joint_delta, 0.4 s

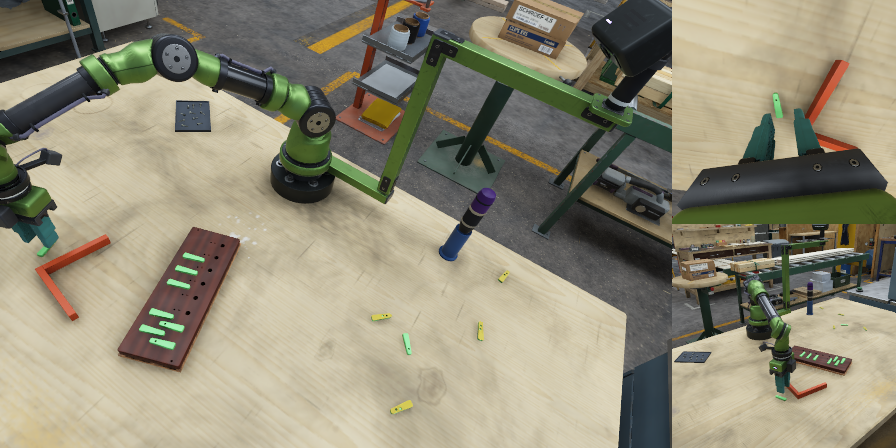R joints 37 60 27 54 -48 84 -62, 518 -250 812, 0 0 -100, -39 92 0, 30. Camera 654 378 1460, -62 -24 -74, -53 83 18

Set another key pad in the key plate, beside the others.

R500518492476502502512500
